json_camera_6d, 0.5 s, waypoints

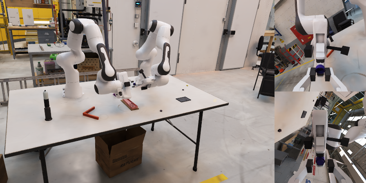R -34 -53 1568, 88 -14 46, -19 -98 8, 30. L -10 -57 1581, -88 13 -45, -43 16 89, 18. Camera 746, 5 -93 -37
{"right": {"position": [-0.034, -0.053, 1.568], "rotation": [-0.435, 0.159, 0.886, -0.193, -0.978, 0.081], "gripper": 0.030}, "left": {"position": [-0.010, -0.057, 1.581], "rotation": [-0.188, -0.978, 0.088, -0.430, 0.162, 0.888], "gripper": 0.018}}

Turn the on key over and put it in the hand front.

{"right": {"position": [-0.091, -0.044, 1.538], "rotation": [-0.380, 0.374, 0.846, -0.284, -0.918, 0.278], "gripper": 0.028}, "left": {"position": [0.018, -0.053, 1.606], "rotation": [-0.305, -0.919, 0.251, -0.259, 0.333, 0.907], "gripper": 0.000}}
